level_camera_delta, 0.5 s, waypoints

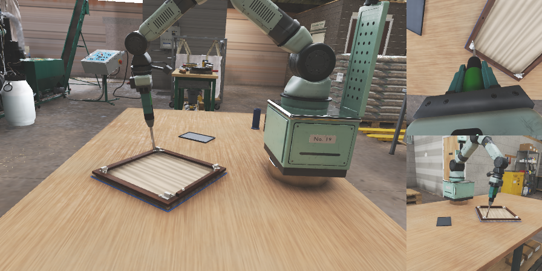R -186 207 982, 12 98 13, 12 11 -99, 35. Camera 396, 2 29 96, 100 -5 0

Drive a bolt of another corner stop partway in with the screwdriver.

R495501494505500497490
